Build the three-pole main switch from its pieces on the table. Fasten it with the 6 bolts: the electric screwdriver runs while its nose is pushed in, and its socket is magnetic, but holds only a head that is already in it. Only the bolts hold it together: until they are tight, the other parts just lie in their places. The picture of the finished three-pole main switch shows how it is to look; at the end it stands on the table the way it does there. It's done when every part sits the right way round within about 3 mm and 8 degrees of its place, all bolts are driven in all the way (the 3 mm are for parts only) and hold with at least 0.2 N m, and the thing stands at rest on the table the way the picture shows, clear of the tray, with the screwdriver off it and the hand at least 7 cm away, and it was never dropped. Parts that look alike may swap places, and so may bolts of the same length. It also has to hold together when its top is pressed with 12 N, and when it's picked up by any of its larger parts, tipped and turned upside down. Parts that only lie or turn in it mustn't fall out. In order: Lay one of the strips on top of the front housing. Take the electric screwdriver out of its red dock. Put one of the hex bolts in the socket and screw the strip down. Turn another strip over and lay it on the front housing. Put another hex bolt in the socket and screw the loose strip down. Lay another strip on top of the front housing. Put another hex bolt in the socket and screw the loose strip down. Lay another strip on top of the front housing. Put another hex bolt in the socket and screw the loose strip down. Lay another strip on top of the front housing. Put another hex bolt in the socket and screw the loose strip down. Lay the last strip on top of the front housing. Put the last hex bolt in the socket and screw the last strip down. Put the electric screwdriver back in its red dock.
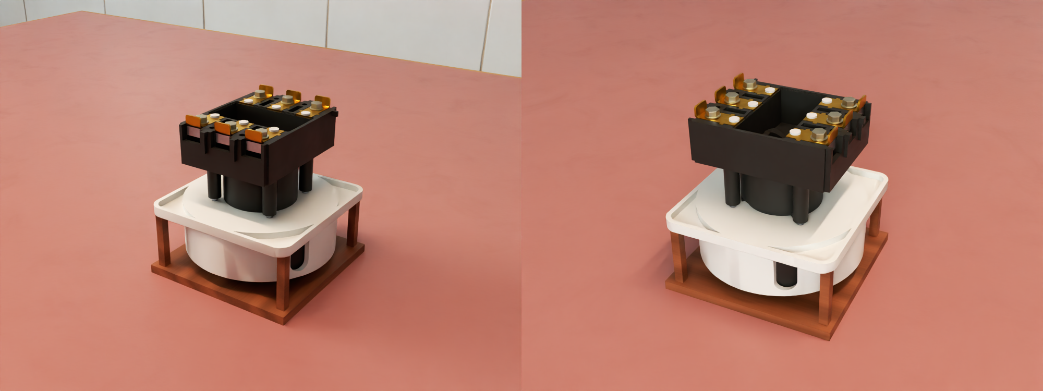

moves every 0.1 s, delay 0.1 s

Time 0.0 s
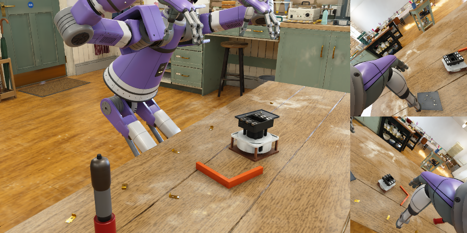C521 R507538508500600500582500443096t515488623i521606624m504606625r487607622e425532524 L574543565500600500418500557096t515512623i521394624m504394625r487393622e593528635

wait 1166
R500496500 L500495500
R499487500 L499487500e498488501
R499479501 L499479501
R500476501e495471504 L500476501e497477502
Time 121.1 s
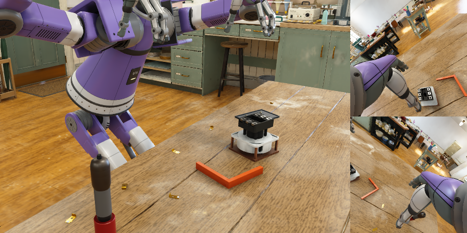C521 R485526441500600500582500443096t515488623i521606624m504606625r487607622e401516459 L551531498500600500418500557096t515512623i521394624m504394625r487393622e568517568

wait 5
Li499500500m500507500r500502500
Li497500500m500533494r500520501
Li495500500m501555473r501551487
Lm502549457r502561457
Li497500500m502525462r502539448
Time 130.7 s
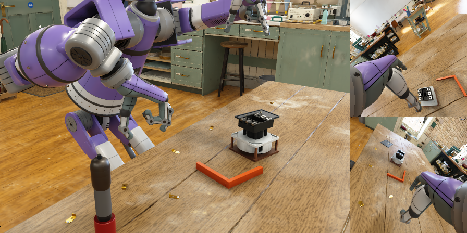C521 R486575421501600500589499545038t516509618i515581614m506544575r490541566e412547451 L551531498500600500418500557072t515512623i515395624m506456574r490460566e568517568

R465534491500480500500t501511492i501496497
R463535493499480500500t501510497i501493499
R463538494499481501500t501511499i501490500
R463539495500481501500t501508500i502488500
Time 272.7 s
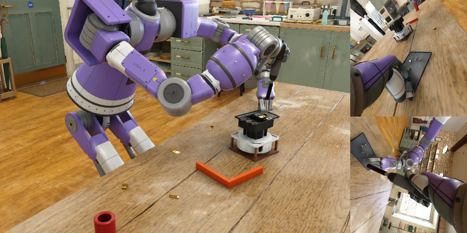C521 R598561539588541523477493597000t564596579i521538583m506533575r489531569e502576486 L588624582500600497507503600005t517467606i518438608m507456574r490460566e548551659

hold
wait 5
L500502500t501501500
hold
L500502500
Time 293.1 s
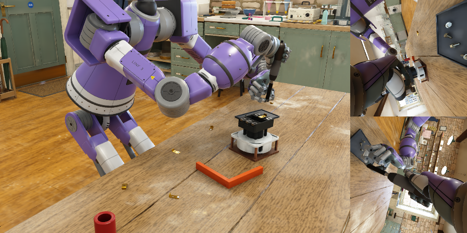C521 R598562538589543513489493599000t564596579i521537582m506532575r489530569e501575482 L583597543530537412594502533000t518459606i519446607m507455563r490456556e543584644

hold
hold
hold
hold
hold
hold
hold
hold
Lt502483490
hold
Li504518484
hold
hold
Lt503483490
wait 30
Lt502487493i503515489
Lt501496498i501506497
Lt500501500i500499500
hold
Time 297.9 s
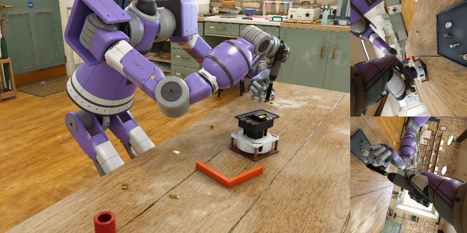C521 R598562538589543513489494599000t564596579i521537582m506532575r489530569e501574482 L583597543530537412594502533000t518460606i519446608m507455563r490456556e543584644

Lt500502500i500498500
Ri500501499m500502500r500502501 Lt500503500i500497500
Lt500506500i499494500m500500502r500501502
Lm500501505r500501505
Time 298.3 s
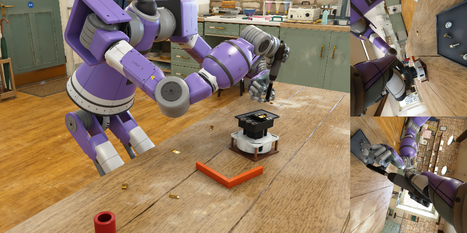C521 R598562538589543513489494599000t564596579i521538583m506533575r489530570e501574482 L583597543530537412594502533000t518462606i519444608m507455563r490456556e543584644

Ri500501498m500502499r499502500 Lt500504500i499496500m500500506r500501505
Ri500500497r499502499 Lm500500506r500501505
Rm500501497 Lm500500505r500501505
Ri500500496m500501497 L500501500m499501504r500502504
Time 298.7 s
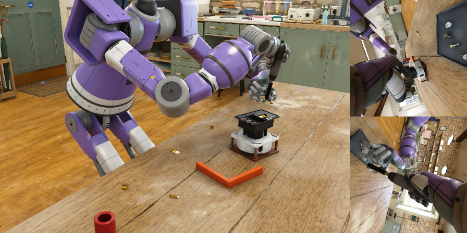C521 R598562538589543513489493599000t565596579i521539584m505534578r489532572e501574482 L583597543530537412594502533005t518467606i518439607m507456570r490458561e543584644

Lm499500502r500501503
Ri500497493m500500490r500501490 L499503501m500500502
L499505502
L498506505
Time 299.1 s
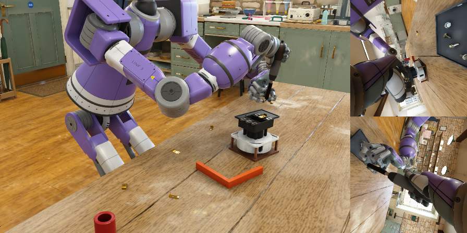C521 R598562538589543513489493599000t565596579i521538583m505533576r489531571e501574482 L583598543530537412594502533005t518467606i518438608m506456573r490460566e542584644

R500498499i500499496m500502494 L496505507
R499490495m500502495r500502495 L492501505500498500500
R497482489499499500500i500500497 L487497501501494500500
R490479477496498499500i500500498m500502496r500502496 L482497492502489500500e489493516
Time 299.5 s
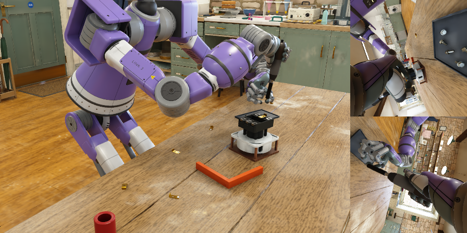C521 R598560537589543513489493599000t564596579i521536581m505532573r489530568e501574482 L581600545531537413594502535005t518467606i518438608m506456574r490460566e540585646

R483480465494497498500 L478498484502485500500
R477485456493495497500 L476499478502483500500
R476492456493495496500 L477500476502483501500t500498500i500502500
R477497457493495496500i500500498 L477499475501483501500t500496500i501505500e500505496
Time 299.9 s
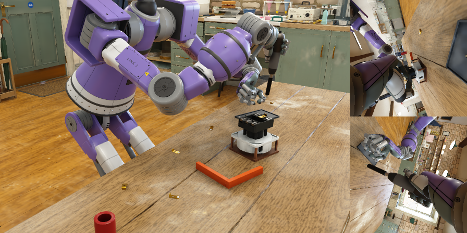C521 R592552524590541514485501599000t564596579i521536581m506532573r489529568e497569473 L574599540548540422585501552005t518467606i518438608m506456574r490460566e536582652

R479501462494495497500m500502496e477498479 L477498475500485501500e487528483
R484505471495496498500 L477499474500485501500i501505500
R490509481497498499500 L478501472501482501500t500499500i500505500
R496508491498499500500 L479502471502481501500t500499500i500505500
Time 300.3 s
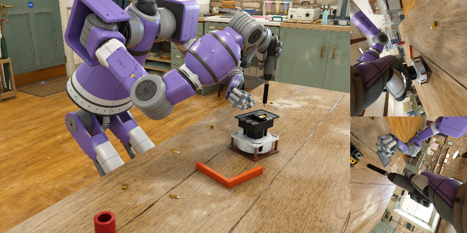C521 R583552508592537516479511597000t564596579i521537582m506532573r489529568e487569464 L564599530564542435571501570000t518463606i519443608m506456574r490460566e531592645

L480502470502481501500t500498500i500504500
R499500499 L482502471502482501500t499497501
L482504471502481502500t500496500e452521442
L483506472501481502500t500496500e462512451
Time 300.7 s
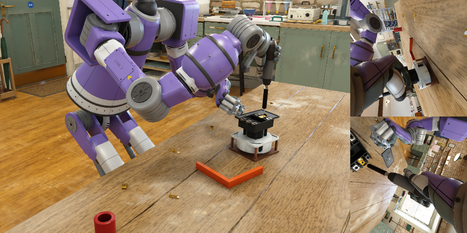C521 R582554506592536516478513597000t564596579i521537582m506532573r489529568e486570464 L557600518578545455549501587000t518462606i519448608m507456574r490460566e511611620

L485507473501482501500t501498498i501503498e471506458
L489509474501483501500t501491494i502510494m500500497r500500498e478502463
L493512476501484501500t502485489i503516488r500500497e483499467
R500500500 L498514483501490501500t503481486i504519485m500500497r500500497e497499481
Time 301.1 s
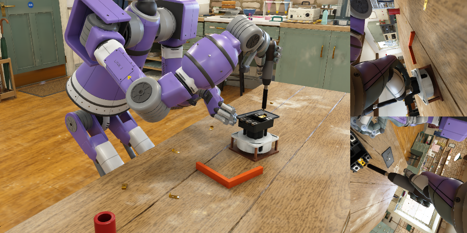C521 R582554505592537516478513597000t564596579i521537582m506532573r489529568e486570464 L551603507585548478524501597000t518460606i520449608m507456574r490460566e497614601

L504514490500496500500t503480486i504517486m500500497r500500497e513500495
L506510497500499500500i504517487m500500497r500500497
Lm500500497r500500497e509500502
Lm500500497r500499497
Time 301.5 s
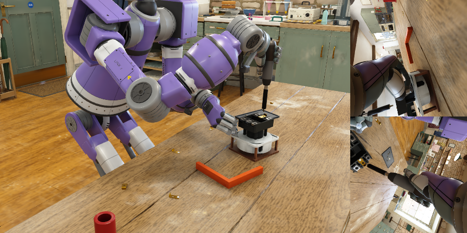C521 R582554505592537516478513597000t564596579i521537582m506532573r489529568e486570464 L552609502586549487515500599000t517459606i519450607m507456569r490459561e499614596

L500500500m500500497r500499497
Lm500500497r500499497
Lt503482487i504516487m500500497r500499498
Lt503484490i503514490
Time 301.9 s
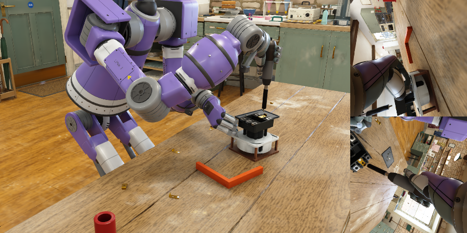C521 R582554505592537516478513597000t564596579i521537582m506532573r489529568e486570464 L552609502586549487515500599000t517459606i519450607m507456566r490458557e500614597

L500501499t503486491i503513491m500499498r500499499e508500503
L500502499t502487492i502512492
L500502500500500499500t502488493i502511493e511500504
Li502510493
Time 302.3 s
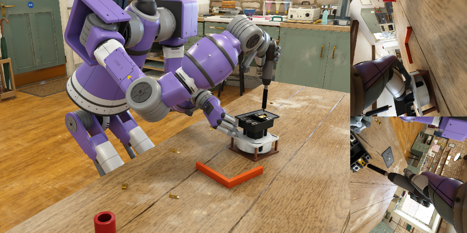C521 R582554505592537516478513597000t564596579i521537582m506532573r489529568e486570464 L552609502586549487515500599000t517459606i520450607m507455563r490457556e502614597

L500501500t502489493e511500503
L500501500i502510494e512499503
L501502500t502489494i502509494e512499503
L500503500e510499503
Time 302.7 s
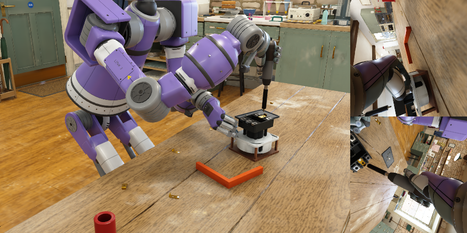C521 R582554505592537516478513597000t564596579i521537582m506532573r489529568e486570464 L552610502587548487515500599000t517459606i519450607m507455563r490457556e506614599

L500504500t502490494e510499503
L500506500
L500507500e509499504
Le512498504
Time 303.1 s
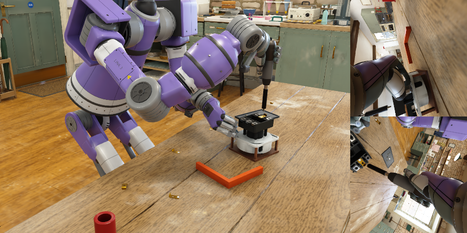C521 R582554506592537516478513597000t564596579i521537582m506532573r489529568e486570464 L552610502587548487515501599000t517459606i519450607m507455563r490457556e510614599

L501507501501500501500
Le506499502
hold
hold
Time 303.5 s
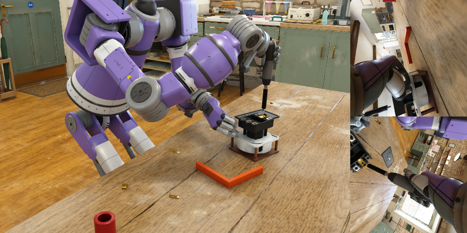C521 R582554506592537516478513597000t564596579i521537582m506532573r489529568e486570464 L552610502587548486515501599000t517459606i519450607m507455563r490457556e514613600

hold
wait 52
R501501500
R501503501
R501505502499500501500
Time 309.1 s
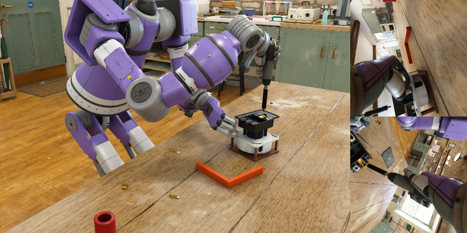C521 R582555506592537516478513597000t564596579i521537582m506532573r489529568e486570464 L552610502586548486515501599000t517459606i519450607m507455563r490457556e514613600

R501505501
R501504500
R501504500
R500503500
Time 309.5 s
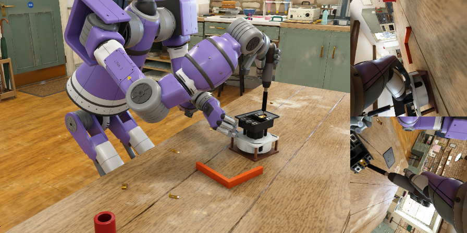C521 R583557506592537516478514596000t564596579i521537582m506532573r489529568e485571464 L552610502586548486515501599000t517459606i519450607m507455563r490457556e514613600

R500502500
R500502499
hold
R500501499
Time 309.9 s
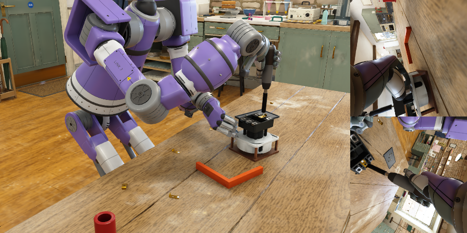C521 R583558506592537516478514596000t564596579i521537582m506532573r489529568e485572464 L552610502586548486515501599000t517459606i519450607m507455563r490457556e514613600

R500501500
R500501500
hold
R500501499
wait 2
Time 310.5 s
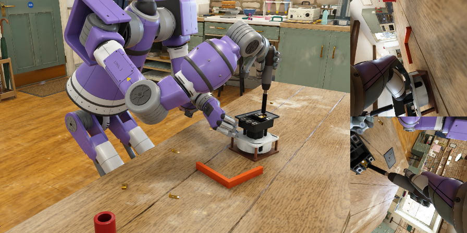C521 R582558506592537516478514596000t564597579i521537582m506532573r489529568e485572464 L552610502586548486515501599000t517459606i519450607m507455563r490457556e514613600

R501502500
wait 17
R501501499
R501499499499500500500
hold
R500498500
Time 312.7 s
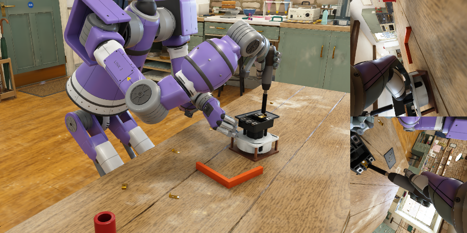C521 R583558506591538516478514596000t564597579i521537582m506532573r489529568e485572464 L552610502587548486515501599000t517459606i519450607m507455563r490457556e514613600

hold
hold
R501500499
R501501499
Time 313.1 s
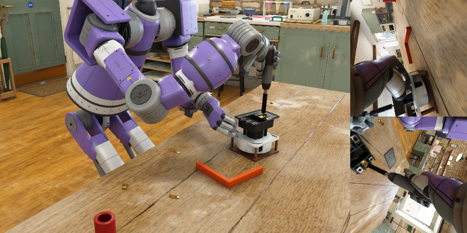C521 R583558506592537515478515596000t564597579i521537582m506532573r489529568e485572464 L552610502586548486515501599000t517459606i519450607m507455563r490457556e514613600

R500501500
R500501500
hold
hold
R500501500
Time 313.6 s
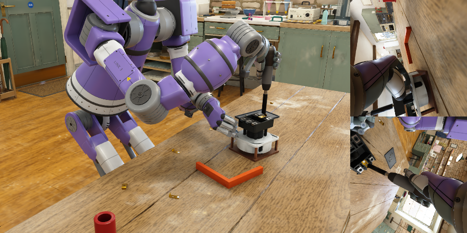C521 R583558506592537515478515596000t564597579i521537582m506532573r489529568e485572464 L552610502586548486515501599000t517459606i519450607m507455563r490457556e514613600

hold
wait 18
R501501499
hold
R501502500
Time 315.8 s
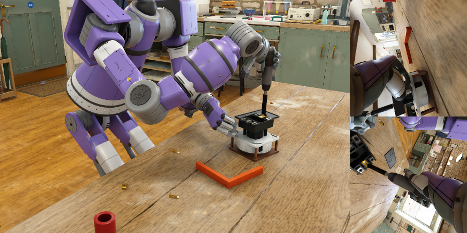C521 R583559506592537515478515596000t564597579i521537582m506532573r489529568e485572464 L552610502586548486515501599000t517459606i519450607m507455563r490457556e514613600

R500502500
R500503500
R500503499
hold
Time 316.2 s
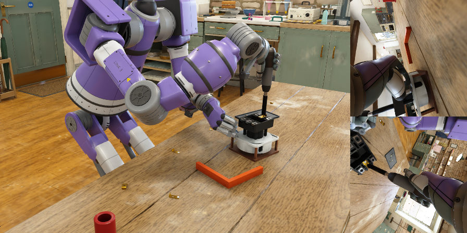C521 R583560506592537515478515596000t564597579i521537582m506532573r489529568e485573464 L552610502586548486515501599000t517459606i519450607m507455563r490457556e514613600

R500504499
hold
R501505499
R501506500
R501506500
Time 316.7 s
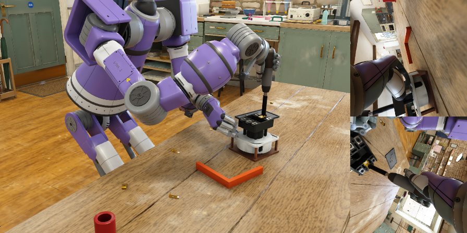C521 R583560506591537515478515596000t564597579i521537582m505532573r489529568e484573464 L552610502587548486515501599000t517459606i519450607m507455563r490457556e514613600

R501506500
R501507500
hold
R501506499 L501507500
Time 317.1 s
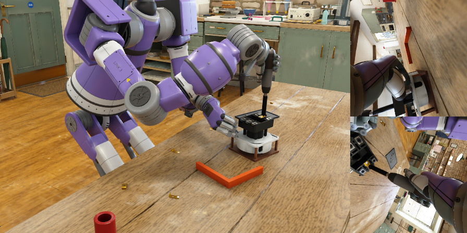C521 R583561506591538515478515596000t564597579i521536582m505532573r489529568e484573465 L552610502587548486515501599000t517459606i519450607m507455563r490457556e514613600

R501507499
hold
hold
R501507499
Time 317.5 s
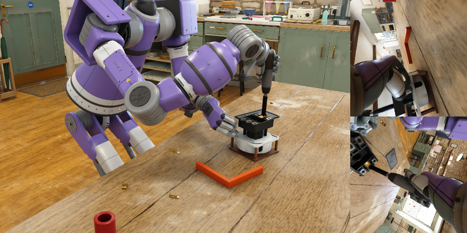C521 R583561506591538515478515596000t564597579i521536582m505532573r489529567e484573465 L552610502587548486515501599000t517459606i519450607m507455563r490457556e514613600

Rm500502497
R501507500
hold
R501507500
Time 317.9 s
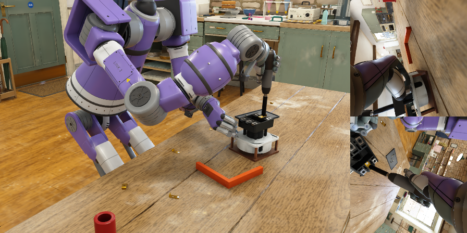C521 R583561506591538515478515596000t564597579i521536582m505532573r489529567e484573465 L552610502587548486515501599000t517459606i519450607m507455563r490457556e514613600

hold
R501507499
hold
R501507499
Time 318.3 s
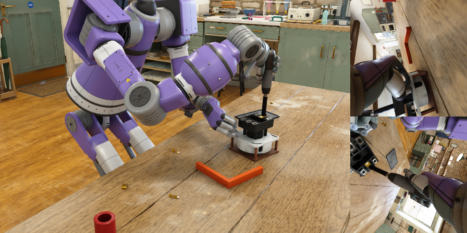C521 R583562506591538515478515596000t564597579i521536582m505532573r489529567e484573465 L552610502587548486515501599000t517459606i519450607m507455563r490457556e514613600

hold
R501507499
hold
hold
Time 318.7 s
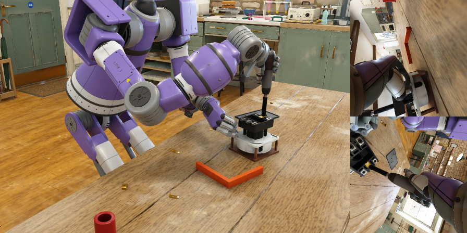C521 R583562506591538515478515596000t564597579i521536582m505532573r489529567e484573465 L552610502587548486515501599000t517459606i519450607m507455563r490457556e514613600

hold
hold
Ri500502500m500502501r500502501
Ri500499498m500501496r500501497
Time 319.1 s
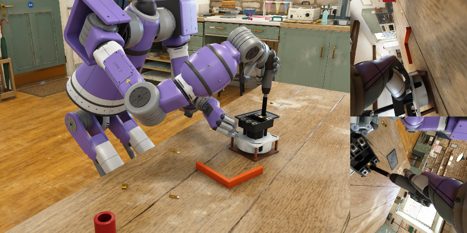C521 R583563506591538516477515596000t565596579i521537581m505533574r489531567e484574465 L552610502586548486515501599000t517458605i520451606m507455563r490457556e514613600

Ri500501500m500502501r500502501
Ri500501499m500502501r500502501
hold
Ri500501499m500502500r500502501
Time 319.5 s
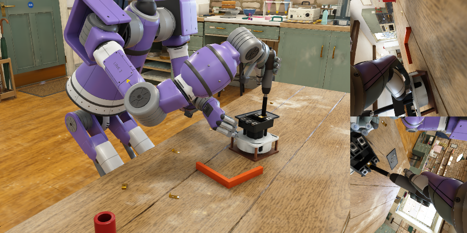C521 R583563506591538516477515596000t564596579i521538582m505534576r489532569e484574465 L552610502586548486515501599000t517458605i520451606m507455563r490457556e514613600

R501502500
R500500500
R500498500
R500497500i500501498
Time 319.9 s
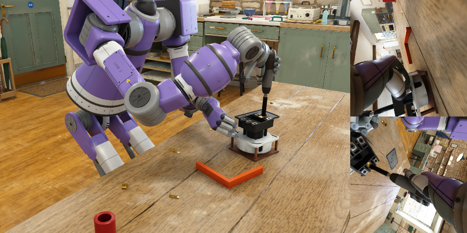C521 R583562506591538515478515596000t565596579i521539583m505535577r489533571e484574465 L552610502586548486515501599000t517458605i520451606m507455563r490457556e514613600

R500495500i500500497m500501498r500501499
R500493500
R500492500i500496494m500499490r500499490
R500493500
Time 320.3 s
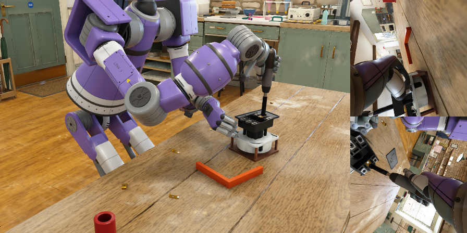C521 R583561506592537515478515596000t565596579i521539583m505535577r489533571e484573465 L552610502586548486515501599000t517458605i520451606m507455563r490457556e514613600

R500495500
R500495500m500501495r500502496
R500495500i500499498m500501496r500502497
R501495499m500501497
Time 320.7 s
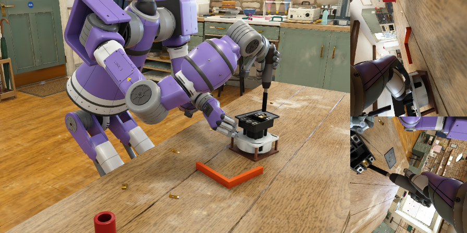C521 R583558506592537515478515596000t565596579i521536580m505532572r489530566e485572464 L552610502586548486515501599000t517458605i520451606m507455563r490457556e514613600

R501495499i500500499
R500495499
hold
Rm500501497
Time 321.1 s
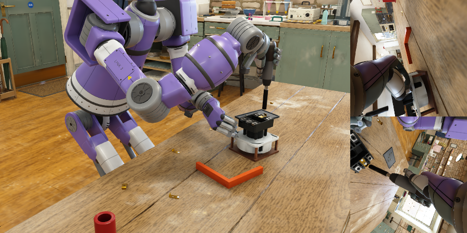C521 R583556506592537515478515596000t565596579i521536580m505532572r489530566e486571464 L552610502586548486515501599000t517458605i520451606m507455563r490457556e514613600

hold
Rr500501497
hold
Ri500500499
